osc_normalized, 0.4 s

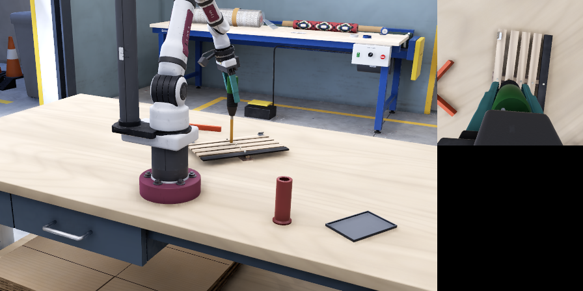R 424 6 182, 19 -16 -97, -65 -76 0, 37. Camera -1171 -719 600, 85 42 -32, 44 -90 2

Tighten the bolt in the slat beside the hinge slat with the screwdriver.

[0.051, 0.046, 0.006, -0.054, 0.051, 0.002, 1.00]
